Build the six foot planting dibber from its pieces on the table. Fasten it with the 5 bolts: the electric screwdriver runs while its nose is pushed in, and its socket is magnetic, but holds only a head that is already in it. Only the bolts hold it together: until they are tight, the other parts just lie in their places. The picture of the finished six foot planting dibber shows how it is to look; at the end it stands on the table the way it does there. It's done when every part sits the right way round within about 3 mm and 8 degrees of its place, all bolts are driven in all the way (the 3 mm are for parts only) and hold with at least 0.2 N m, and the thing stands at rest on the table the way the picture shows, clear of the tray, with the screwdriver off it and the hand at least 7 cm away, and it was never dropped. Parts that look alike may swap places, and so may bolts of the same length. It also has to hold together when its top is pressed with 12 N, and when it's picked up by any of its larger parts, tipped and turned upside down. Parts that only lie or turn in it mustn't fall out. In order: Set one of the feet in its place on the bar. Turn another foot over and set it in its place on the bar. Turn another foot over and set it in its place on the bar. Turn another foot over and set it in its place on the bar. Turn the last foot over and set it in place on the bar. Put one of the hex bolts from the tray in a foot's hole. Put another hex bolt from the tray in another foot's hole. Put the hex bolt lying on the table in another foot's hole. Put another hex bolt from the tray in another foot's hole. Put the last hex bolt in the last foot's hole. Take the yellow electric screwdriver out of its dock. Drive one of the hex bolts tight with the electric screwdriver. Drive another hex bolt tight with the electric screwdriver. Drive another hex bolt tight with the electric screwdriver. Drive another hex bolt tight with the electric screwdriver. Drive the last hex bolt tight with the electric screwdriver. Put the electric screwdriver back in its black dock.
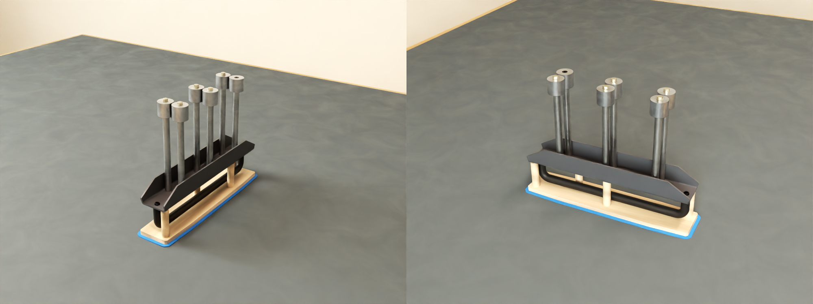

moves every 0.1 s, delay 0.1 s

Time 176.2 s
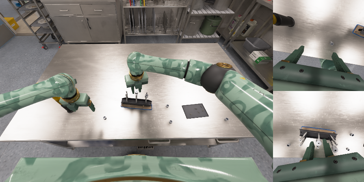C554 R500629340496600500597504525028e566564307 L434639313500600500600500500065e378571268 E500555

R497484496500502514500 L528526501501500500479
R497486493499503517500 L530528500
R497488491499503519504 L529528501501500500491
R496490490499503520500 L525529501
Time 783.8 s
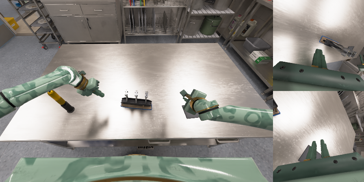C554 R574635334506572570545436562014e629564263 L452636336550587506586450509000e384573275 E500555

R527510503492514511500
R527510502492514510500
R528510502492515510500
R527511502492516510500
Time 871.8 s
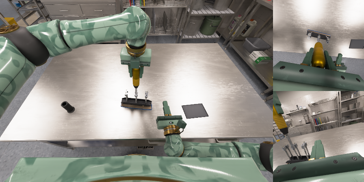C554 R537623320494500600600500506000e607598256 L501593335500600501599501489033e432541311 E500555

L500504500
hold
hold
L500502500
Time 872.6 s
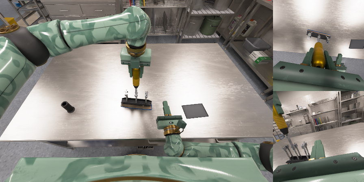C554 R537623320494500600600500506000e607598256 L501593335499600500599501490033e432541311 E500555

hold
hold
hold
hold
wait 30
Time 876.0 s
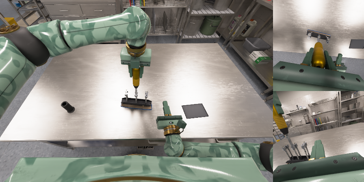C554 R537623320494500600600500506000e607598256 L501593335499600500599501489033e432541311 E500555

hold
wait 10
L500501500
L500498500
L502494501500501500500
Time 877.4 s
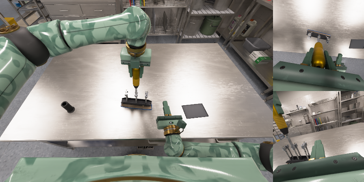C554 R537623320494500600600500506000e607598256 L501593335499600500599501489033e432540311 E500555

L505489502501503500500
L512483503501505500500e512495502
L519481502501507499500
L524489502500510500500
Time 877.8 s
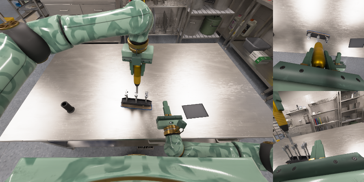C554 R537622319494500600600500506000e608598256 L504587336499600501599501484033e437538311 E500555

L527494504501511500500
L524502503501510500500
L517505502500508500500
L509506502500506500500
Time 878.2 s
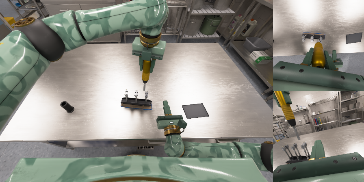C554 R537622319494500600600500506000e607597256 L514586337499600501595501470033e447538311 E500555

L504505501
L501503500500502499500
L500501500
L500500501500500500500
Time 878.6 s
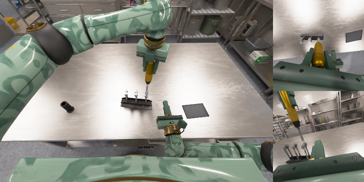C554 R537622319494500600600500506000e607597256 L516588338500600501594501466033e448540311 E500555

hold
hold
L500499499
hold
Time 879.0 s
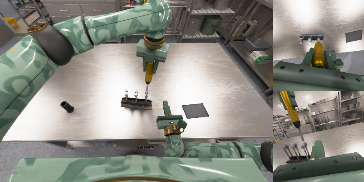C554 R537622319494500600600500506000e607597256 L516589338499600501594501466033e449540311 E500555

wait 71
L500500500
L500501500
L500502499
L500501499
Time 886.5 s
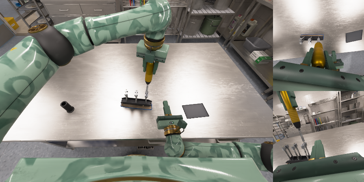C554 R537622319494500600600500506000e607597256 L516589338499600501594501466033e449541311 E500555

L500501500
hold
hold
hold
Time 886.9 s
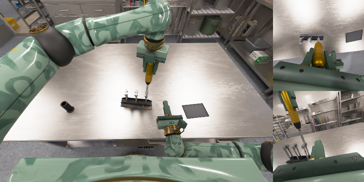C554 R537622319494500600600500506000e607597256 L516590338499600501594501466033e449541311 E500555

hold
hold
hold
hold
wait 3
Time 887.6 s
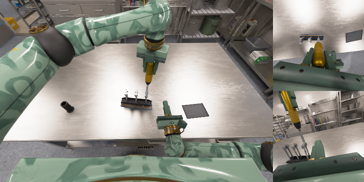C554 R537622319494500600600500506000e607597256 L516590338499600501594501466033e449541311 E500555

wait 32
L499500500
L500499499
L500498499
L500496499
hold
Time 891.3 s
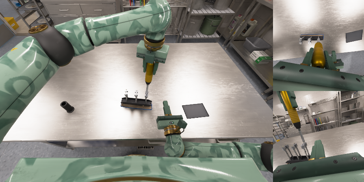C554 R537622319494500600600500506000e607597256 L516589338499600501594501466033e449540311 E500555

hold
L500498499
hold
L501499499
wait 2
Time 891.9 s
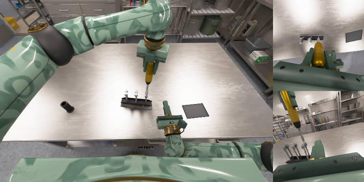C554 R537622319494500600600500506000e607597256 L516589338499600501594501466033e449540311 E500555

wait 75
L499500499500500499500
L499501499
L499501499
L499500500
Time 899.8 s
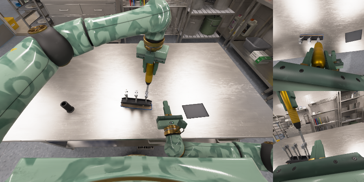C554 R537622319494500600600500506000e607597256 L516590338500600501594500466033e448541311 E500555

hold
L499499500
hold
hold
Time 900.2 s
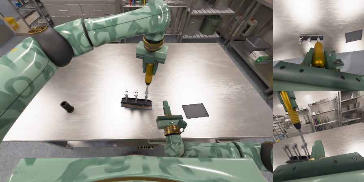C554 R537622319494500600600500506000e607597256 L516590338501600501594500466033e448541311 E500555

hold
hold
hold
hold
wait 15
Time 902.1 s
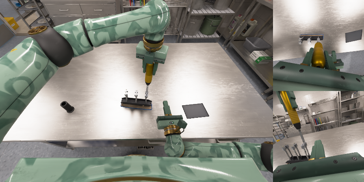C554 R537622319494500600600500506000e607597256 L516590338500600501594500466033e448541311 E500555

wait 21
L500499499
hold
L500500499
L500501499
L500503499
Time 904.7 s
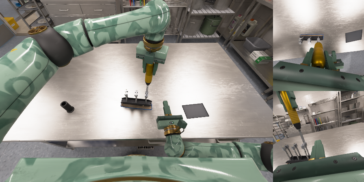C554 R537622319494500600600500506000e607597256 L516590338500600501594500466033e448541311 E500555

L500504500
hold
L500503500
hold
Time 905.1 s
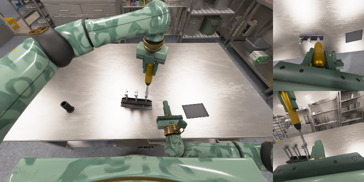C554 R537622319494500600600500506000e607597256 L516591338500600501594500466033e448541311 E500555

hold
hold
L500503499
hold
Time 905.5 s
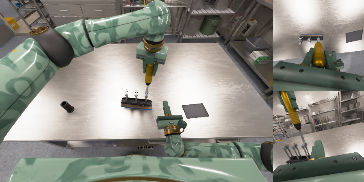C554 R537622319494500600600500506000e607597256 L516591338500600501594500466033e448542311 E500555

hold
hold
L499503500
hold
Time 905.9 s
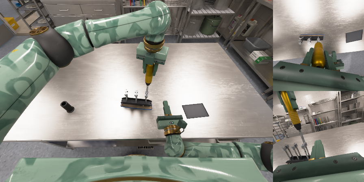C554 R537622319494500600600500506000e607597256 L516591338500600501594500466033e448542311 E500555

hold
L500503500
hold
hold
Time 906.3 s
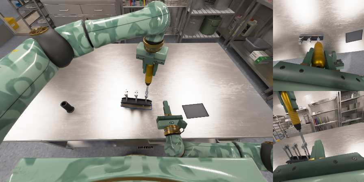C554 R537622319494500600600500506000e607597256 L516591338500600501594500466033e448542311 E500555

L500503500
hold
L500504500
hold
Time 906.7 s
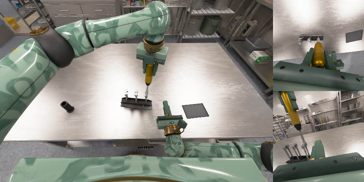C554 R537622319494500600600500506000e607597256 L516591338500600501594500466033e448542311 E500555

L499503500
hold
hold
hold
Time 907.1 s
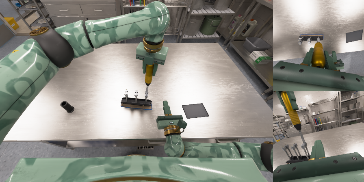C554 R537622319494500600600500506000e607597256 L516591338500600501594500466033e448542311 E500555

hold
hold
hold
hold
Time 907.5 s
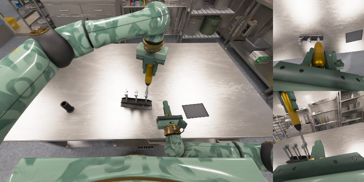C554 R537622319494500600600500506000e607597256 L516591338500600501594500466033e448542311 E500555

L500503500
hold
hold
L499503500
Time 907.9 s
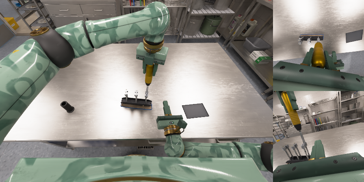C554 R537622319494500600600500506000e607597256 L516592338500600501594500466033e448542311 E500555

hold
L500503500
hold
L500504499
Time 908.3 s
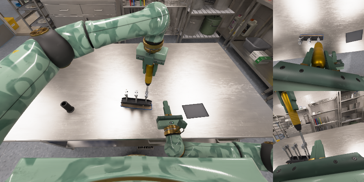C554 R537622319494500600600500506000e607597256 L516592338500600501594500466033e448542311 E500555

hold
hold
hold
hold
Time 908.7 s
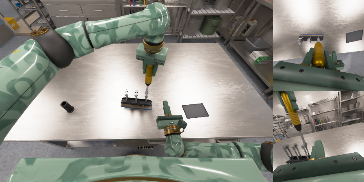C554 R537622319494500600600500506000e607597256 L516592338500600501594500466033e448542311 E500555

hold
L500503499
hold
hold
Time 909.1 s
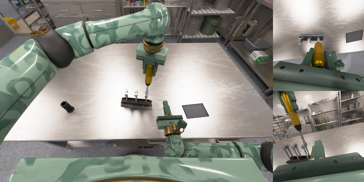C554 R537622319494500600600500506000e607597256 L516592338500600501594500466033e448542311 E500555

hold
hold
hold
hold
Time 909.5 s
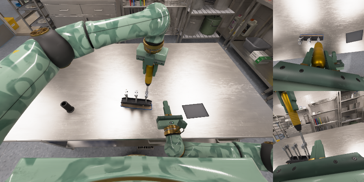C554 R537622319494500600600500506000e607597256 L516592338500600501594500466033e448542311 E500555

hold
hold
hold
hold
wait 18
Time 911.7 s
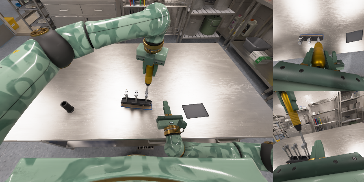C554 R537622319494500600600500506000e607597256 L516592338500600501594500466033e448542311 E500555

hold
hold
hold
hold
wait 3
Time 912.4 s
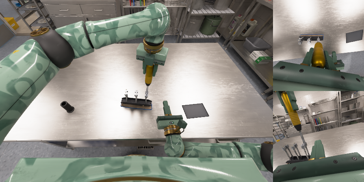C554 R537622319494500600600500506000e607597256 L516592338500600501594500466033e448542311 E500555

hold
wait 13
L499501499
L499497500
L495492500500498500500
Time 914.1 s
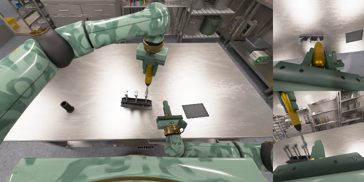C554 R537622319494500600600500506000e607597256 L516591338500600501594500466033e448542311 E500555

L491487500500497501500
L482481501500495501500
L478482502500493500500
L474490504500491500500
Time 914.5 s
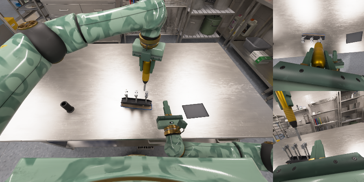C554 R537622319494500600600500506000e607597256 L510586338500600501596500473033e442537311 E500555

L475498504500491500500
L480504503500493500500
L486505501500494500500
L493505500
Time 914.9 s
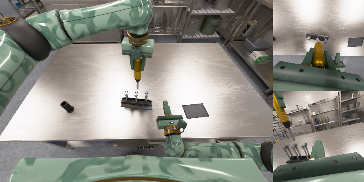C554 R537622319494500600600500506000e608597256 L501587340500600501599500484033e434537311 E500555

L498503500500498500500e499506499
L499502499
L500501499
hold
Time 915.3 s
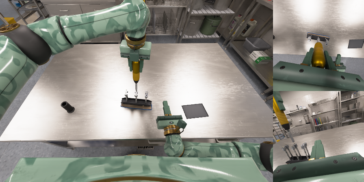C554 R537623320494500600600500506000e607597256 L501590340500600501599500485033e434540311 E500555

L500500500
hold
hold
hold
hold
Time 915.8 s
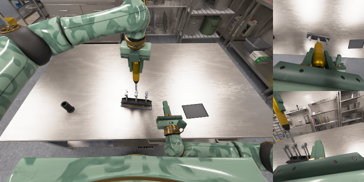C554 R537623320494500600600500506000e607597256 L501590340500600501599500485033e434540311 E500555

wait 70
L501501499499500500500
L502502499
L502502499
L501501499
hold
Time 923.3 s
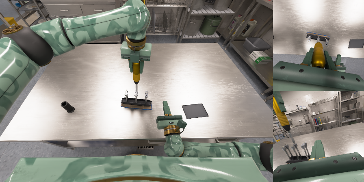C554 R537623320494500600600500506000e607597256 L501591340500600500599500485033e434541311 E500555

L500502499500500500500
L500502499
hold
hold
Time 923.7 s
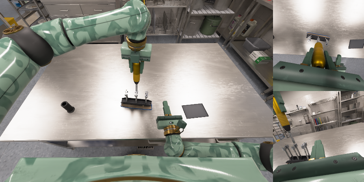C554 R537623320494500600600500506000e607598256 L501591340500600501599501485033e434541311 E500555

L500501499
hold
hold
hold
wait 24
